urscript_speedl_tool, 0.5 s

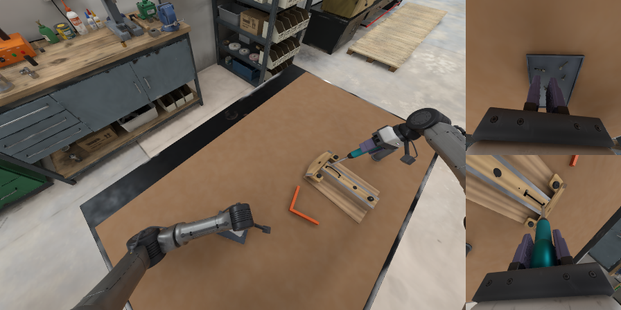R 546 534 340, -38 92 4, -92 -38 -1, 34. L 28 719 79, 0 100 0, -47 0 -88, 14. Base. Head 0 60. Camera 761, 0 87 50, 100 0 0

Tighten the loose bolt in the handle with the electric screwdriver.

speedl(in_tool([0.068, 0.052, -0.019, 0.53, 0.03, -0.01]), a=5) # right
rq_move(255) # right
speedl(in_tool([0.000, 0.000, 0.000, 0.00, 0.00, 0.00]), a=5) # left
rq_move(216) # left
set_base([0.000, 0.000, 0.000])
set_head([0.00, 0.00])
